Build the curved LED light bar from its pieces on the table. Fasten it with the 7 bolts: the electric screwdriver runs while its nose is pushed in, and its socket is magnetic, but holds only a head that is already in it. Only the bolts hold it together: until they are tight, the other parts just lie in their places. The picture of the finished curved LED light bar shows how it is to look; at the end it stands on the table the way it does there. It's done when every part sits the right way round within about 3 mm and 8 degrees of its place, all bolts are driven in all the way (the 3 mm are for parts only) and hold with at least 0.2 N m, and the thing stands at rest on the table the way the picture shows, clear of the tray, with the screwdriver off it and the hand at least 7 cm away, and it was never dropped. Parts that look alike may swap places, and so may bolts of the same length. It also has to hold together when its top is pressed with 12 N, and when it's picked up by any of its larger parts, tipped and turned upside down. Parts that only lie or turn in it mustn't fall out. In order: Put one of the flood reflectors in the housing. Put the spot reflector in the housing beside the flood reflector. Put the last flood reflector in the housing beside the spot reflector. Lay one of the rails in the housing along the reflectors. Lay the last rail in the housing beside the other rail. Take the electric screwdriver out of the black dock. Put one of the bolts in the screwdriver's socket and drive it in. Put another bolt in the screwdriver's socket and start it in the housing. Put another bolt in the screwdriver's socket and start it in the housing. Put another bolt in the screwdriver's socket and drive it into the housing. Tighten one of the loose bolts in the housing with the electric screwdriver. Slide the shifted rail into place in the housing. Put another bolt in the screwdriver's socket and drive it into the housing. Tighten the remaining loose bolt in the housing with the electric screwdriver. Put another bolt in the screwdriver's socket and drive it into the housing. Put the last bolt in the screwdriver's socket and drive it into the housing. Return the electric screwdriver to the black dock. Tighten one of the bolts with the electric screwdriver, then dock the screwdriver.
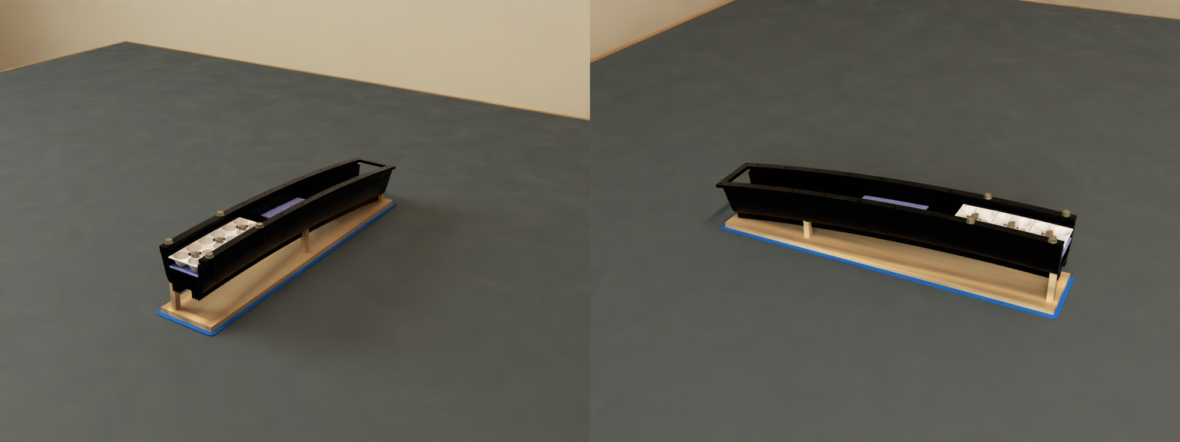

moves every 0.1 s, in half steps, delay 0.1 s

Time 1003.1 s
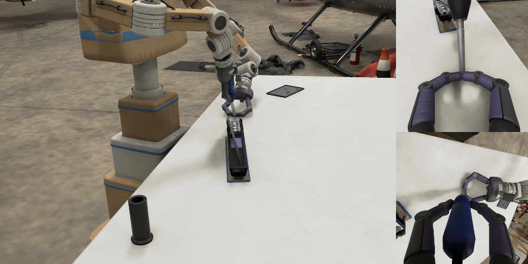C521 R521602619514587547529451582026t500478646i500520646e462528564 L525629633472550418405500532000t500507629i500494630e531571740

Li500518486
Li500519485
hold
hold
hold
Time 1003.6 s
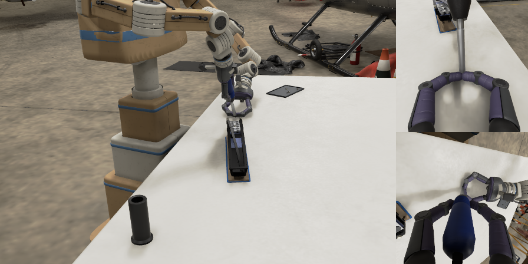C521 R521602619514587547529451582026t500478646i500520646e462528564 L525629633472550418405500532000t500507629i500494630e531571740

Li500518486
hold
hold
Lt500493496i500516488
R496500505 Lt500497499i500507496
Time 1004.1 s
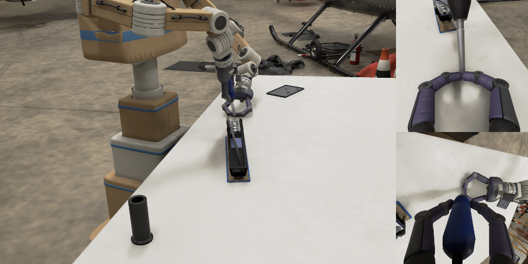C521 R521602619514587547529451582026t500478646i500520646e462528564 L525629633472550418405500532000t500507629i500494630e531571740

R497498503 Lt500501500i500499500
R497498503 Lt500503500i500497500
R497498503 Lt500501500i500499500
Lt500502500i500498500
R497498503 Lt500507500i500493500
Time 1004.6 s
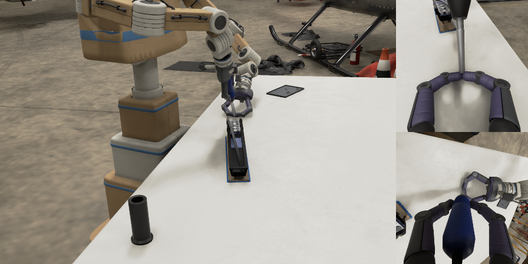C521 R521602619514587547529451582026t500478646i500520646e462528564 L525629633472550418405500532000t500509629i500492630e531571740

Lt500509501i500491500
Lt500506501
Lt500501500i500498500
Lt500499500i500500501
hold
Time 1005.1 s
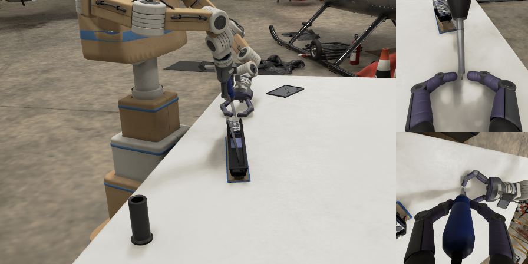C521 R521602619514587547529451582026t500478646i500520646e462528564 L525629632472550418405500532015t500516630i500484630e531571740

hold
R497494501
R496490498
R496482494
R495476491
R494480493
hold
